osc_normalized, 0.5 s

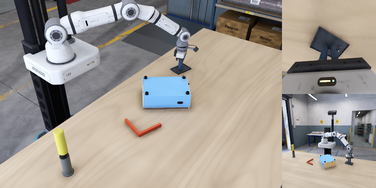R 475 585 17, 0 0 -100, 40 -92 0, 11. Base. Camera 1318 -759 978, -53 60 -60, 75 66 0

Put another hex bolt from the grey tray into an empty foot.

[-0.002, 0.001, -0.012, 0.000, 0.000, 0.000, 1.00, 0.000, 0.000, 0.000]
